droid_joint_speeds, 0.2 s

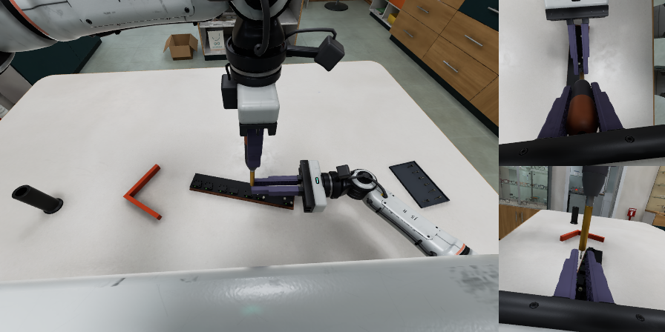R joints 6 41 -31 102 -56 53 -92, 373 -33 79, 9 99 -10, 100 -9 0, 13. L joints 102 10 -86 99 -77 94 -1, 373 -23 223, 0 0 -100, -100 0 0, 32. Torso joints 326. Base. Camera 141 -4 522, 56 -3 -83, -5 -100 0

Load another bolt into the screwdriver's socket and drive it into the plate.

[-0.09, 0.12, 0.13, 0.01, 0.13, 0.11, -0.08, 0.90, 0.00, 0.00, 0.00, 0.00, 0.00, 0.00, 0.00, 0.83, 0.000, 0.000, 0.000, 0.00]
